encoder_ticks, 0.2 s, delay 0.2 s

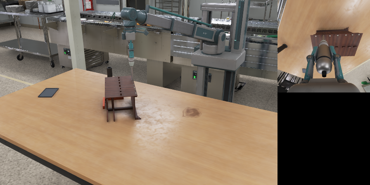R joints 15 107 208 208 1 -108 36, 857 -212 318, 0 2 -100, 77 64 1, 34. Torso joints 555. Base. Camera 2147 689 763, -76 -51 -40, -54 84 -3
2219,3268,208,208,2061,822,2455,34,555,0,0,2048

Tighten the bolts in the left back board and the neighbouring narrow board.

2220,3264,208,208,2064,824,2456,0,555,0,0,2048
